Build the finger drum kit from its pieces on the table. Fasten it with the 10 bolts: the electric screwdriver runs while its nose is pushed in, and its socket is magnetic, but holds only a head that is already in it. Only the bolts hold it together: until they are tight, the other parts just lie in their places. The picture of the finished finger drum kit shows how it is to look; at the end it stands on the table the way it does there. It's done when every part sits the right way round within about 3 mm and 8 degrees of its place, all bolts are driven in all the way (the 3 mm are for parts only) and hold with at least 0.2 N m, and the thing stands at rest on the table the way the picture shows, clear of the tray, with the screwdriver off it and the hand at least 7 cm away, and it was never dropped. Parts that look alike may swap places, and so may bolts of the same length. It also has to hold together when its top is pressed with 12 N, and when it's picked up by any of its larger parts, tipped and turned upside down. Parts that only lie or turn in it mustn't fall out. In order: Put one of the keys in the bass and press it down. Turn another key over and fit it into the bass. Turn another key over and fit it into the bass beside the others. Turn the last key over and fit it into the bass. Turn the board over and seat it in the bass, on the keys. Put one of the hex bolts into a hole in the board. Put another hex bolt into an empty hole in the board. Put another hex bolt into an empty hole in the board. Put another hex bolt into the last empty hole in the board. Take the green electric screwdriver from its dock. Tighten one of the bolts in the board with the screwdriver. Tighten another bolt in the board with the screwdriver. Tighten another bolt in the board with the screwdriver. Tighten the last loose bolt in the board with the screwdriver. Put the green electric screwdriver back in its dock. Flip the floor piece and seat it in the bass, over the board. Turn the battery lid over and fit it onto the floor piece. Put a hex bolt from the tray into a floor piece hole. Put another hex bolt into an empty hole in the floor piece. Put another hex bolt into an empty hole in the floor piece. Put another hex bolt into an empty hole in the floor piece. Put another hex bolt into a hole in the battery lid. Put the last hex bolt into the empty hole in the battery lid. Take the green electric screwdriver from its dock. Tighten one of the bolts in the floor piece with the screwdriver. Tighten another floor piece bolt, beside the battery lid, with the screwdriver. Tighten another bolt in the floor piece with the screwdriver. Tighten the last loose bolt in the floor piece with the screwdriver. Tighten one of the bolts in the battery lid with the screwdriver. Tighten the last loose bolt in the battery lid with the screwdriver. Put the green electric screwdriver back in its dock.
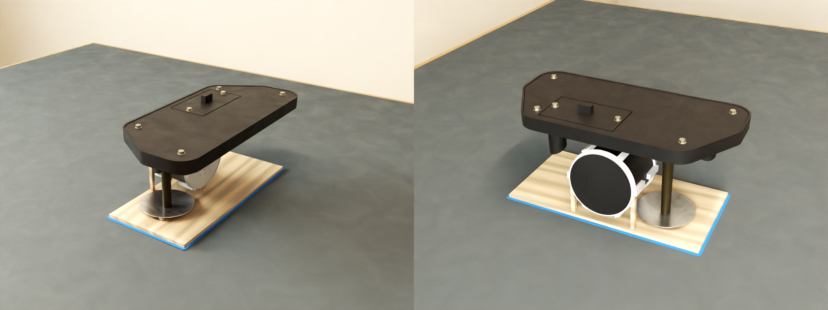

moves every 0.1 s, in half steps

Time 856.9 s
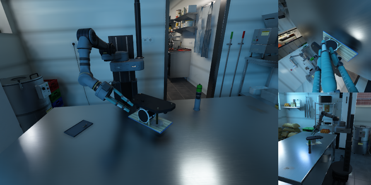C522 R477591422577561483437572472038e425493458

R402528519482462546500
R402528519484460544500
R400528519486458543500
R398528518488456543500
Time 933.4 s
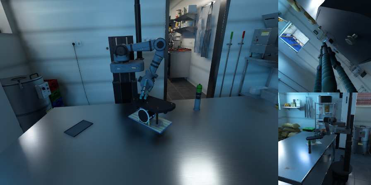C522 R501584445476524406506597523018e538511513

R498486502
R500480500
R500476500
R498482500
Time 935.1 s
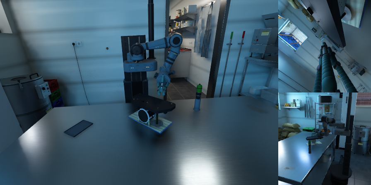C522 R533579446476524406506597523018e568505514

B500523500
hold
hold
hold
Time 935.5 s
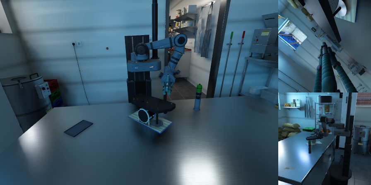C522 R539579447476524406506597523018e574505515

hold
hold
hold
R498500500
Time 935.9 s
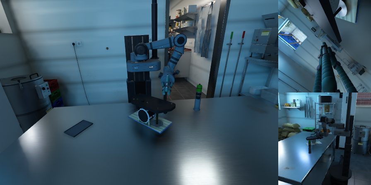C522 R538579446476524406506597523018e574505515

hold
hold
hold
hold
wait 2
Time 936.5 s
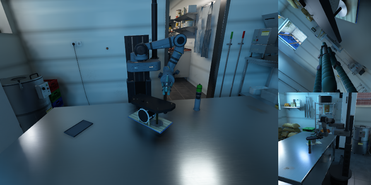C522 R538579446476524406506597523018e574505515

hold
R500498500500500500540
R507486503499502494540
R517474505495508485540
R535472512490518461538
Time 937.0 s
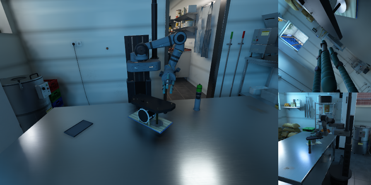C522 R541575447474524406516597521038e574502515

R548476515486530438500
R550480517486538427500
R546484516488542427500
R543488514490544429500
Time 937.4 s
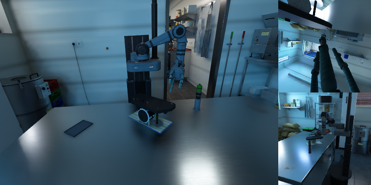C522 R551571451463532413567575499062e572490516

R541490512493546430500
R539492513495548432500
R537494513495550434500
R537494513496550438500
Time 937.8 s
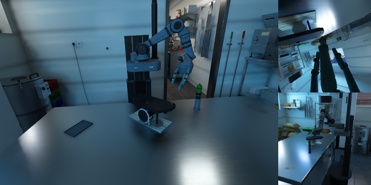C522 R560570454453551428588532466062e567481513

R539494513498550439500
R541492514500554439500
R541492514501556441500
R541494514503556444500
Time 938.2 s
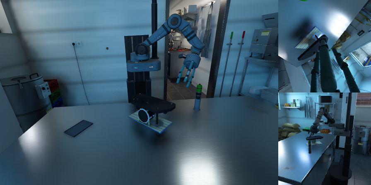C522 R569568458455572447572494431062e562475508

R541494514506558446500
R543492514506558448500
R546492516509560449500
R550494519511562453500e472498473
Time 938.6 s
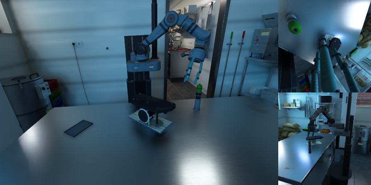C522 R580566461468590470527478406062e556472503

R554494518514562455500
R559494519516562456500
R563492520518564458500
R566496524519558464500
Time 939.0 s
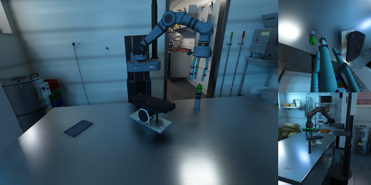C522 R594564466489599491474489404062e552472497

R563500520519548470500
R545514514513530481500
R522526506
R509522504502502498500
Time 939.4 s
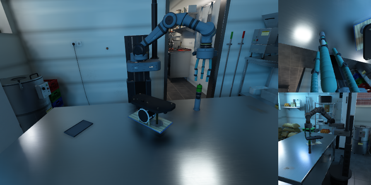C522 R602567468499600500456500410062e553475494

hold
hold
hold
hold
hold
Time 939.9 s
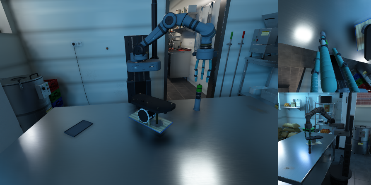C522 R602568469500600500456500410062e553475494

hold
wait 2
R496508503500500500492
R494522509
R492536512
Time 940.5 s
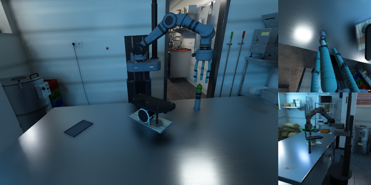C522 R601570469500600500456500410056e552475494

R496546509
R496554503
R498556500
R500552500
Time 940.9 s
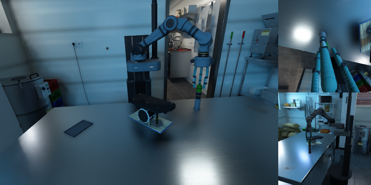C522 R601581470500600500456500410054e554480493

R500542500
R500528500
R500512500
hold
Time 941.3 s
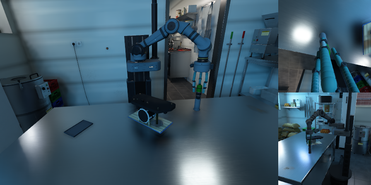C522 R601588470500600500456500410054e556483493

hold
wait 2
R502500500500498500460
R504500499500498500460
R504500501500500500460
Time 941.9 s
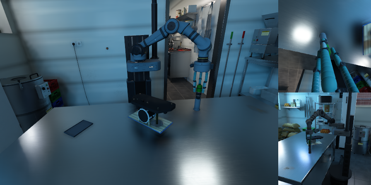C522 R601588470500600500457500410042e556483493

R502500500500500500460
R500500500500500500464
hold
hold
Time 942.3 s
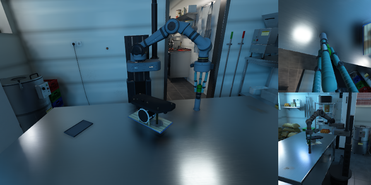C522 R601588471500600500456500410036e556483493

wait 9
R500496500
R500484500
R500468500
R500452500
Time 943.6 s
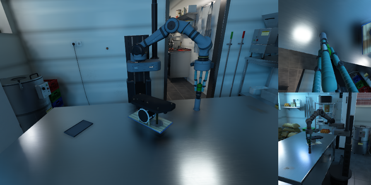C522 R601585470500600500456500410036e555482493

R500442500
R502438502
R502438502
R500436500
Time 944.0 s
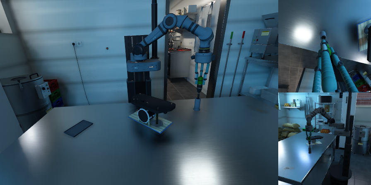C522 R601572471500600500456500410036e552475495

R491438494
R472442481
R452450464
R433462450
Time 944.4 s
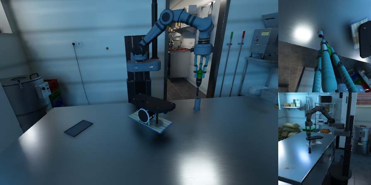C522 R596559466500600500457500410036e546469495

R424470443
R420476444
R420478444
R419478440
